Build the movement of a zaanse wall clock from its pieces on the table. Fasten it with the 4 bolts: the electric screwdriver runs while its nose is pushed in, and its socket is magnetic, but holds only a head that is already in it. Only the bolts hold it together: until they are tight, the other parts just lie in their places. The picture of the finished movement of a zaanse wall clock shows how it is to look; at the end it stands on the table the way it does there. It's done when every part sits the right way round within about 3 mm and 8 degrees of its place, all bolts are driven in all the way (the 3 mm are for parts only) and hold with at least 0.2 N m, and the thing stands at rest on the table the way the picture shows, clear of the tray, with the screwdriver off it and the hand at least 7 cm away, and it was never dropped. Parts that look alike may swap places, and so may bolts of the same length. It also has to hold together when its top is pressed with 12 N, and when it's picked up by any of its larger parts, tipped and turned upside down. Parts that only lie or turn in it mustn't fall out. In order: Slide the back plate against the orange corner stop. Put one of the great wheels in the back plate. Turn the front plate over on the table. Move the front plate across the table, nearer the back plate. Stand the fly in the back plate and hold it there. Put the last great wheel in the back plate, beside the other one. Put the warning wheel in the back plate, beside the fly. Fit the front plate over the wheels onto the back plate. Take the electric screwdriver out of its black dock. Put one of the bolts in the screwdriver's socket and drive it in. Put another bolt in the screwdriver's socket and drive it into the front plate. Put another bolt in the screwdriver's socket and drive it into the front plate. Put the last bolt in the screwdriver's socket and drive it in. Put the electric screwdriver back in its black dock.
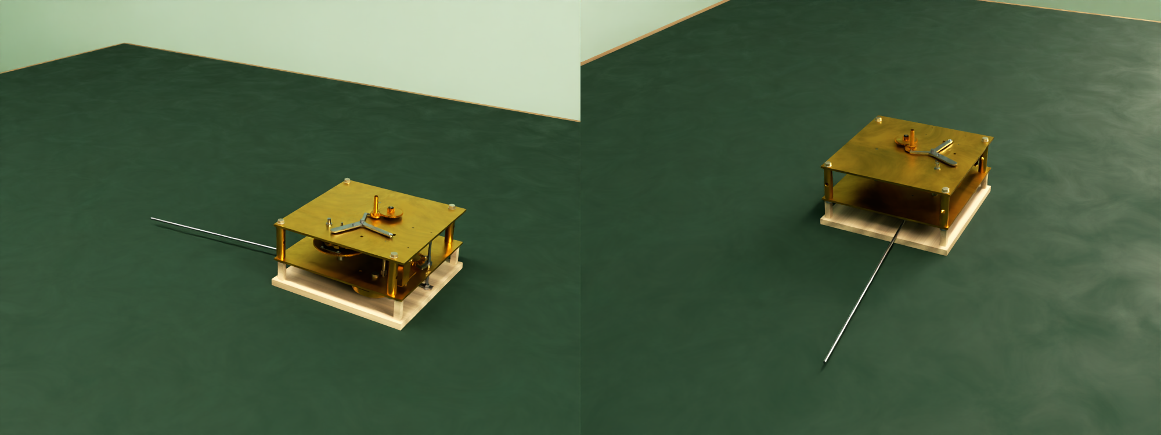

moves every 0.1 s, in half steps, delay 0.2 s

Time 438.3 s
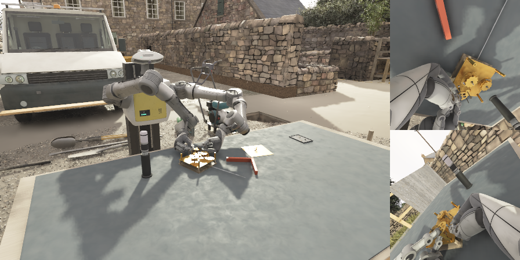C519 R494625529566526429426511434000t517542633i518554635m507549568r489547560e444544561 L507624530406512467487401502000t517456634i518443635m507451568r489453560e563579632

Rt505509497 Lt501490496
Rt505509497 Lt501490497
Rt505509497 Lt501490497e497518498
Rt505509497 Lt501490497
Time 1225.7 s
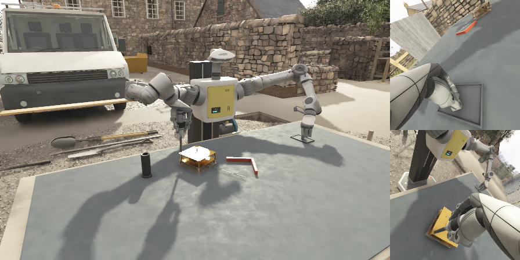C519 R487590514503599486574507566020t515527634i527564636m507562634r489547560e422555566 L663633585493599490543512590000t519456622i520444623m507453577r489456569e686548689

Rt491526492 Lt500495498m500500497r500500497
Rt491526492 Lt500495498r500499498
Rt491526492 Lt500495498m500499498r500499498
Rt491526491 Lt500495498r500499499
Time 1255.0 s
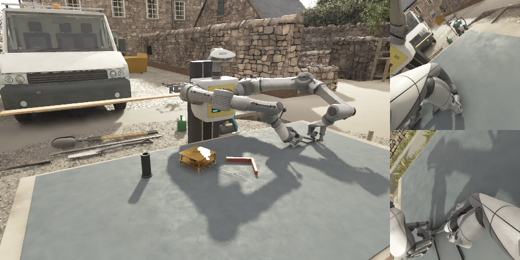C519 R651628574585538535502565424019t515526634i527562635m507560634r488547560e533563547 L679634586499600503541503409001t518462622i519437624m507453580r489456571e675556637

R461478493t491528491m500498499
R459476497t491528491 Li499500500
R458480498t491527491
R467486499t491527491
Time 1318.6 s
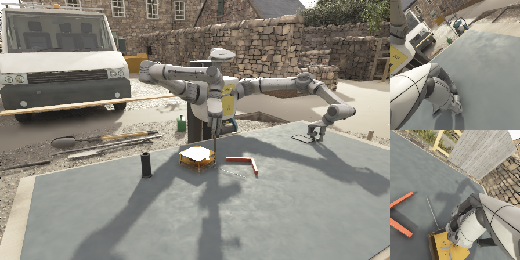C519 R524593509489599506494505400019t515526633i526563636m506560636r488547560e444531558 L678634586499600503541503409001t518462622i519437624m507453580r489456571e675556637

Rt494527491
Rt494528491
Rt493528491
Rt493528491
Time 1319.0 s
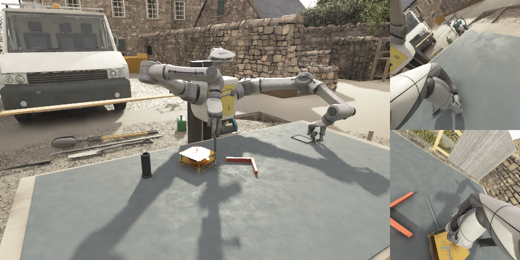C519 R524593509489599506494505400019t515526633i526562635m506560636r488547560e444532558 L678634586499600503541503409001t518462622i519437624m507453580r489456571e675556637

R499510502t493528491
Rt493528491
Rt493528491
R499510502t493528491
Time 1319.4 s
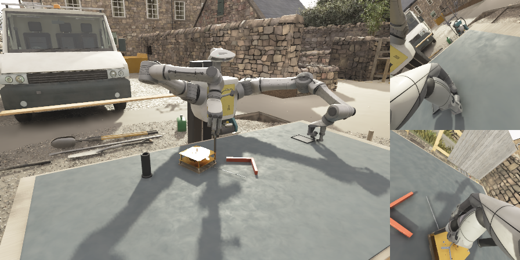C519 R524593509489599506494505400019t515526633i526562635m506560636r488547560e444532558 L678634586499600503541503409001t518462622i519437624m507453580r489456571e675556637

Rt493528491 Li499499500
Rt493528491
Rt493528491
Rt493528491
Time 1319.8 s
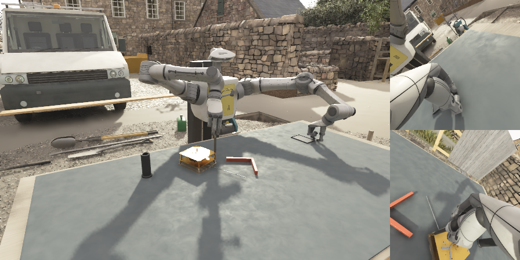C519 R524593509489599506494505400019t515525633i526562635m506560636r488547560e444532558 L678634586499600503541503409001t518462622i519437624m507453580r489456571e675556637

Rt492528491
R497508501t492528491
Rt492528491
Rt492528491
Rt492528491
Rt492528491
Rt492528491
Rt492528491e490624457
Rt492528491
R493510500t492527491
Rt503528492m500486492
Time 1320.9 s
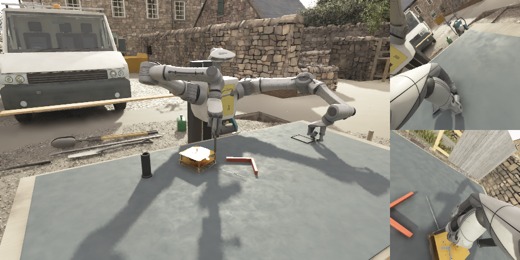C519 R524593509488599505495505400019t515526633i526562635m506560636r488547560e444536556 L678634586499600503541503409001t518462622i519436624m507453580r489456571e675556637

Rt503528492
Rt503528492
Rt503528492
Rt503528492
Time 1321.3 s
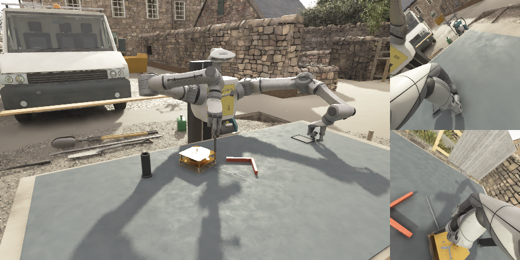C519 R524593509489599505494505400019t515525633i526562635m508560636r488547560e443546553 L678634586499600503541503409002t518462622i519436624m507453580r489456571e675556637

Rt503528492
Rt503528492 Li500500501
Rt503528492
Rt503528492
Rt503528492 Li499500500
Rt503528492
Rt504528492
Rt504528492
Rt504528492
Rt504528492 Li500501500
Rt504528492
Rt504528492
Rt504528492
Rt504528492
Rt504528492
Rt505528492
Rt505528492i497487495 Li499501500
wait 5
Rm497485492
hold
hold
Rm501488494
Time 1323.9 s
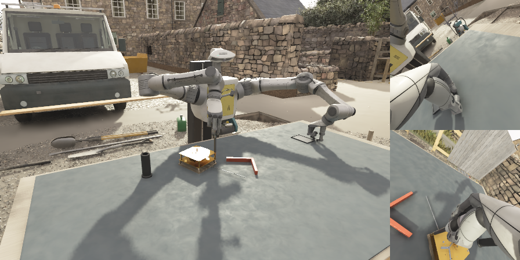C519 R524593509489599505494505400019t514525634i526562635m507560636r488547560e443546553 L678634586499600503541503409001t518462622i519437624m507453580r489456571e675556637

hold
hold
Rm499487493 Li500501499
hold
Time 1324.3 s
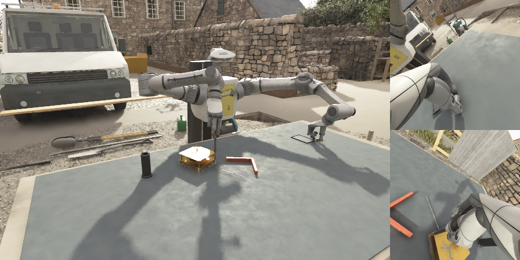C519 R524593509489599506494505400019t515526634i526562636m507560636r488547560e443547553 L678634586499600503541503409001t518462622i519437624m507453580r489456571e675556637

hold
hold
Li499500500
hold
hold
Li499500501
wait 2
Li499499501
hold
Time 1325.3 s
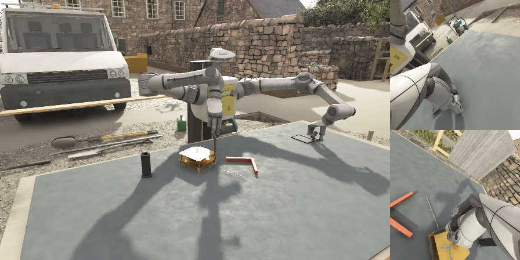C519 R524593509489599506494505400019t515526634i526562636m506560635r488547560e443546553 L678634586499600503541503409001t518462622i519437624m507453580r489456571e675556637

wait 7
Li499498500
hold
hold
Rm500488494
R497504501
R497502501 Li499499501
R500500500m499487493
R500498500
R501492503
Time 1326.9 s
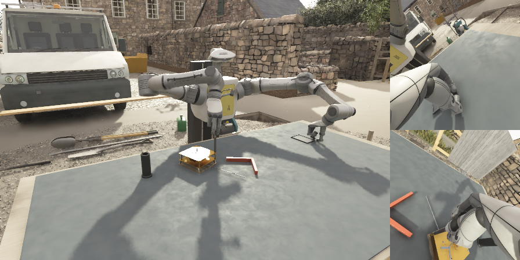C519 R523593509489599506494505400019t515526634i526562636m507560636r488547560e443546553 L678634586499600503541503409001t518462622i519437623m507453580r489456571e675556637

R501486503
R502480501
R501480503t505528491 Li499499501
R499490502
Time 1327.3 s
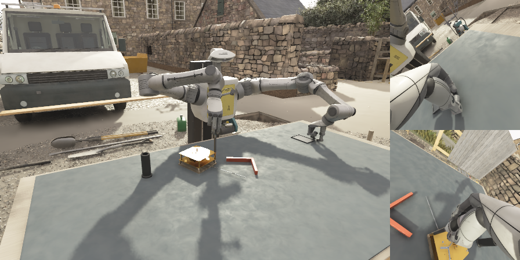C519 R524592508489599506494505400019t515526634i526563636m506560636r488547560e443546553 L678634586499600503541503409001t518462622i519436624m507453580r489456571e675556637

hold
hold
hold
hold
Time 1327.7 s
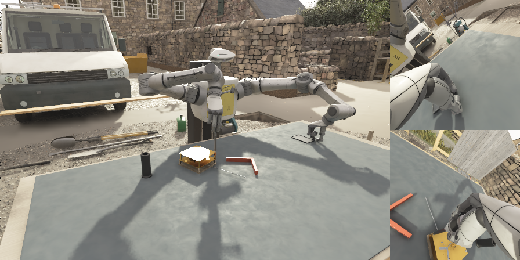C519 R524590508490599506494505400019t515526634i526563636m506560636r488547560e443545553 L678634586499600503541503409001t518462622i519437624m507453580r489456571e675556637

hold
Rm499488494
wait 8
Rt505528491
Rt505528491
Rt504528491
Rt504528491i497486494
Rt504528491
Rt504528491 Li499498501
Rt504528491
Rt504528491
Rt504528491
Rt504528491
Rt504528491
Rt504528491
Rt504528491
Rt504528491m501489494
Rt504528491
Rt504528491
Rt504528492m499487494 Li499499502
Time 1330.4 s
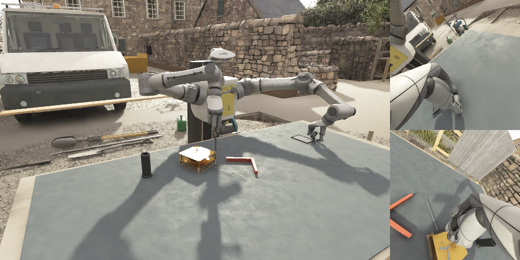C519 R524590508490599506494505400019t515526633i525563635m506560636r488547560e443545553 L678634586499600503541503409001t518462622i519436624m507453580r489456571e675556637

Rt504528492
Rt504528492
Rt504528491
Rt504528491 Li499498501
Rt504528491
Rt504528491 Li499498500
Rt504528491
Rt504528491
Rt504528491
Rt504528491
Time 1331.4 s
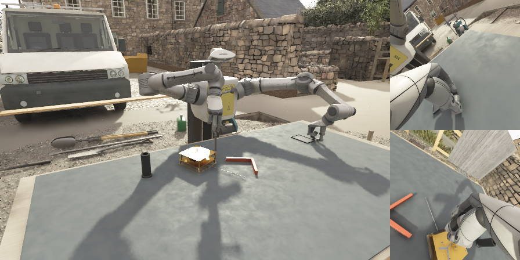C519 R524590508490599506494505400019t515526634i525563635m507560636r488547560e443545553 L678634586499600503541503409001t518462622i519437624m507453580r489456571e675556637

Rt504528491
Rt504528491
Rt504528491
Rt504528491
Rt504528491
Rt504528491
Rt504528491
Rt504528491
Rt504528491
Rt504528491
Rt504528491
Rt504528491
Rt504528491
Rt504528491i498486495
Rt504528491
R501488503t504528491 L498496503
R499476502t504528491i497487495 L498490503
R487464498500502500500t504528491 L499478502
R470456492500504500500t504528491 L501466503
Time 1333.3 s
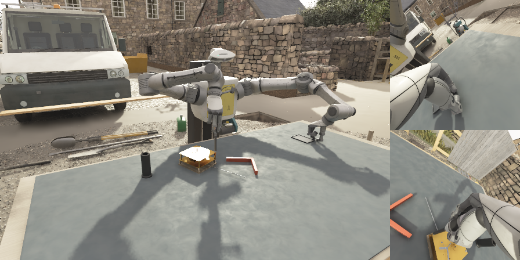C519 R524589508490599506494505400019t515526634i527563636m507560636r488547560e443545553 L678633586499600503541503409002t518462622i519436624m507453580r489456571e675556637

R443460484500506500500t505528491 L514454512i500501500
R422468479500510500500t505528491 L532446521i500501499
R413472475499512502500t505528491 L541446525
R415472477497510501500t505528491 L542454523
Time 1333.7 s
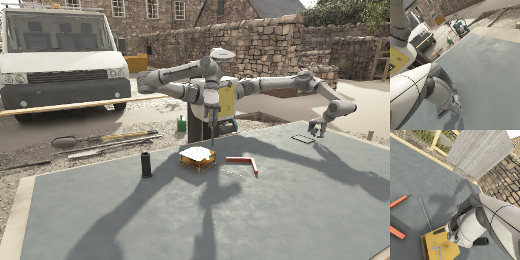C519 R517582506490599506492505401019t515526634i527563636m507560636r488547560e439543556 L679627587499600503541503409002t518462622i518435625m507453580r489456571e675553639

R414474474500510500500t505528491 L531468518
R414478471500512500500 L520478513
R414482471499512502500m498487493 L509488508
R414484474499512502500
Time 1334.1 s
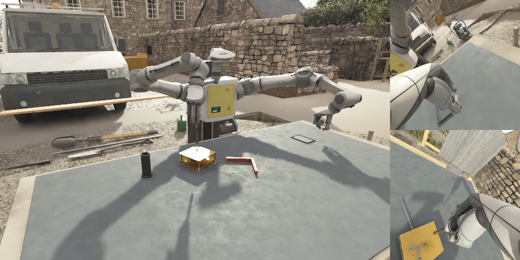C519 R499577500490599507484505401019t515526634i527563636m507560636r488547560e429542564 L688618591499600503541503409002t518462622i519436624m507453580r489456571e677549643

R413488475499512502500 L501500503
R410494473500512500500m501489495
R410498473500510500500m501490495
R410500473499510502500
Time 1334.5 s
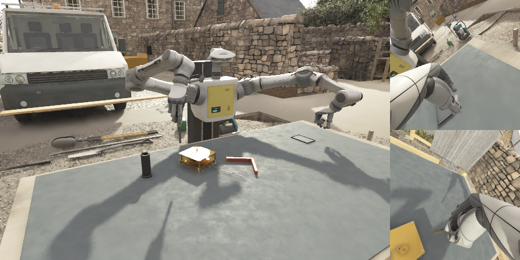C519 R480574494490599508475505403019t515526634i527563636m505559635r488547560e422542571 L689616592499600503541503409002t518462622i519436624m507453580r489456571e677548643

R411500472497512501500m500488494
R412500473497512501500m500489494
R419502477499510502500
R427500483499510502500m499488494
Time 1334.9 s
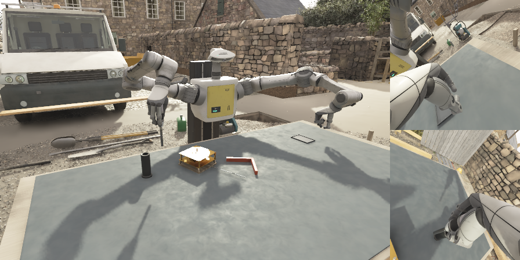C519 R460575487491599508467505406019t515526634i527563636m506560636r488547560e417542577 L689616592499600503541503409002t518462622i519436624m507453580r489456571e677548643

R447500489
R468498493497504501500i497486494
R487498498
hold
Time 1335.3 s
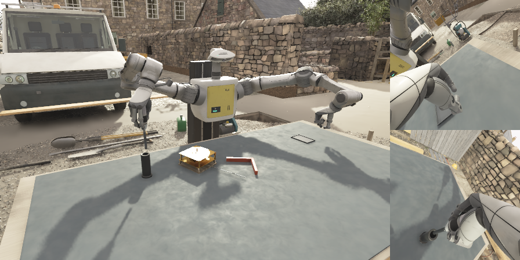C519 R445576483492599509461505408019t515526634i527563636m506560636r488547560e415543580 L689616592499600503541503409002t518462622i519436624m507453580r489456571e677548643

hold
hold
hold
hold
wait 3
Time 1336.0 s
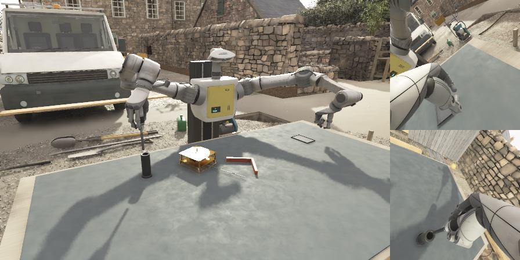C519 R443576482491599508460504408018t515526633i528563635m506559636r488547560e415543580 L689616592499600503541503409002t518462622i519436624m507453580r489456571e677548643

Rt506528491m499489494
Rt506528491
hold
Rt506528491m500490495
Rt506528491
Rt506528491i495485494
Rt506528491
Rt506528491
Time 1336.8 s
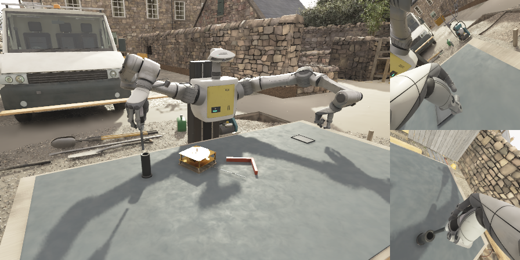C519 R443576482491599508460504408018t515527633i528563635m505559635r488547560e415543580 L689616592499600503541503409002t518462622i519436624m507453580r489456571e677548643

Rt506528491
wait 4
Rm501490496
hold
hold
Rm499489494
Rm499489494
hold
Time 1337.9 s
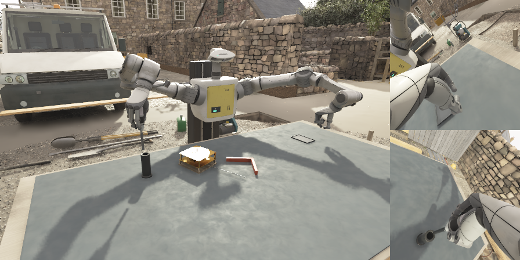C519 R443576482491599508460504408019t515526633i526563636m506560636r488547560e415543580 L689616592499600503541503409002t518462622i519436624m507453580r489456571e677548643

Rm500490495
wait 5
Ri497484494
hold
hold
hold
hold
Rm501491496
hold
Rt505528491
Rm500490495
hold
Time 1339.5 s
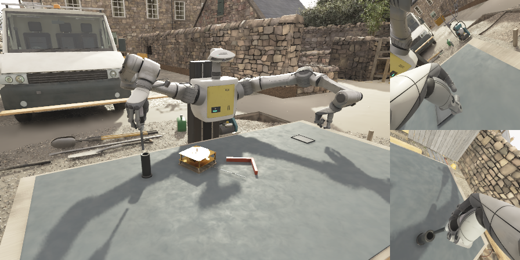C519 R443576482491599508460504408019t515527633i526563636m506560636r488547560e415543580 L689616592499600503541503409002t518462622i519436624m507453580r489456571e677548643

hold
Rm499489495
hold
hold
Rm500490495
Rt505528491
Rt505528491
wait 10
R504500505502500501500
R507506507
R513516509503500499500
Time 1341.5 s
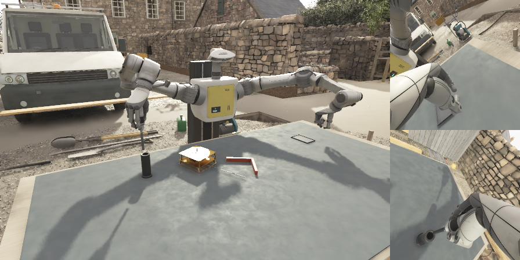C519 R443576482491599508460504408019t515526633i526563636m506559636r488547560e415543580 L689616592499600503541503409002t518462622i519436624m507453580r489456571e677548643

R513526509503500499500
R507540504
R501552503
R501558503
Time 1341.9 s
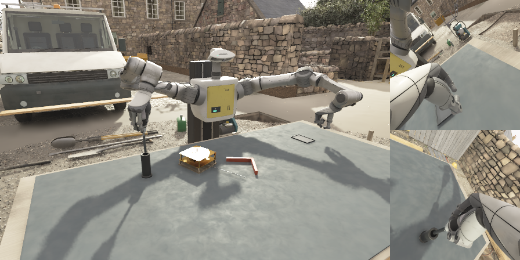C519 R445580483491599510460506408019t515526633i526563636m506559636r488547560e415543580 L689616592499600503541503409002t518462622i519436624m507453580r489456571e677548643

R502558504
R501552506
R499544504
R499536504
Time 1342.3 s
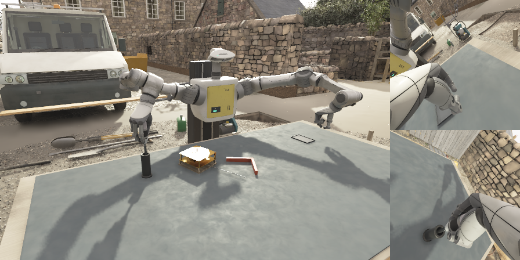C519 R445593483491599510460506408019t515526633i526563636m506559636r488547560e414545580 L689616592499600503541503409002t518462622i519436624m507453580r489456571e677548643

R501528503
R501520503
R501512503
R501506503
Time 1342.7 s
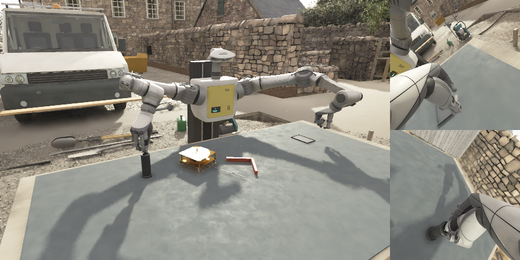C519 R445602483491599510460506408019t515526633i526563636m506559636r488547560e413546581 L689616592499600503541503409002t518462622i519436624m507453580r489456571e677548643

R501502503
hold
hold
hold
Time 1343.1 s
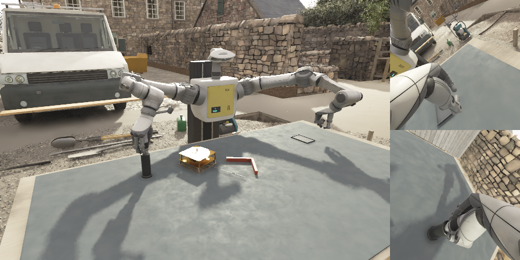C519 R445605483491599510460506409019t515526633i526563636m506559636r488547560e413546581 L689616592499600503541503409002t518462622i519436624m507453580r489456571e677548643

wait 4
R501498503
R501500503
R502502504
hold
hold
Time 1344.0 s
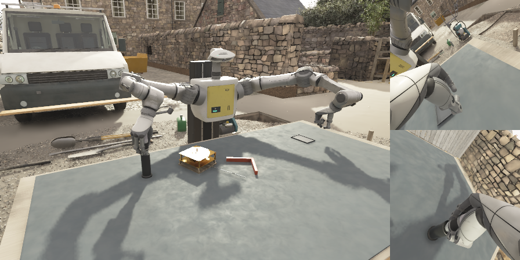C519 R445605483491599510460506408019t515526633i526563636m506559636r488547560e413546581 L689616592499600503541503409002t518462622i519436624m507453580r489456571e677548643

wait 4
R501502503t504522494i497487495m500492496
Rt502509498i499495498m500497498
Rt500499500i500501500m500501500
hold
Ri500501500
Rt500500499i500502500m500501500
